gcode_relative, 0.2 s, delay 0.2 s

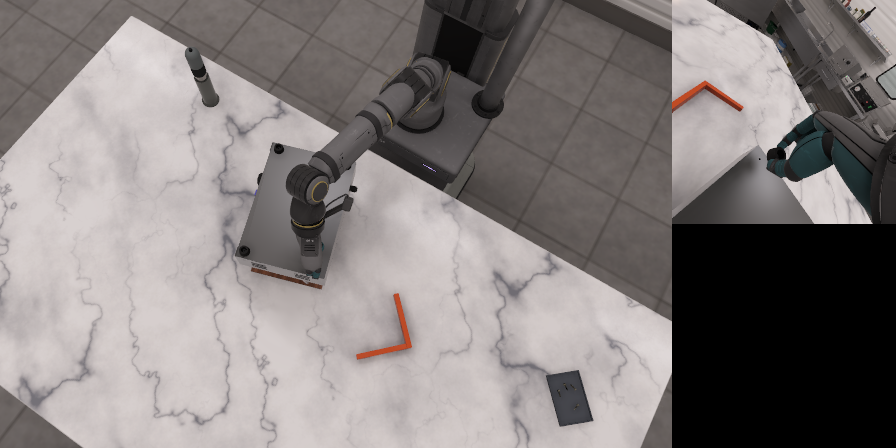R 631 43 963, 0 0 -100, 86 50 0, 8, tips 13 25 104, 13 55 105, 5 38 54. Base. Camera 843 228 2072, -27 -17 -95, -54 84 0

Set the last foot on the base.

G91 G1 X-0.8 Y0.0 Z-4.4 A0.0 B0.0 C0.0 S0.0
